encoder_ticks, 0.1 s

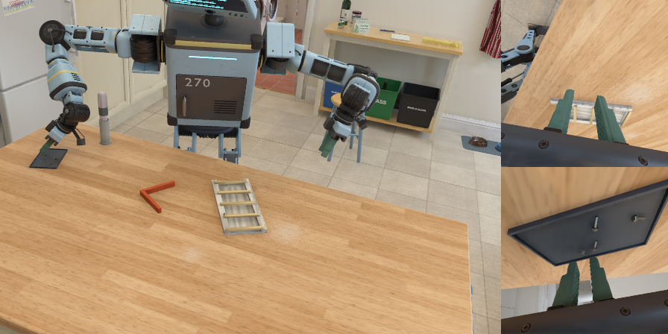R joints 98 105 -126 126 27 -78 -37, 175 -617 795, -7 -64 -76, 99 -10 0, 16. L joints 64 76 -37 109 99 -88 -63, 422 383 952, 0 -35 -94, 100 -3 1, 30. Torso joints 437. Base. Camera 1827 -47 1665, -87 11 -48, 8 99 8
3167,3240,610,3483,2351,1158,1631,16,2776,2909,1622,3289,3175,1049,1326,30,437,0,0,2048

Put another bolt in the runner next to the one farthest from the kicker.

3161,3230,601,3474,2347,1165,1641,16,2771,2908,1618,3286,3172,1054,1324,30,439,0,0,2048
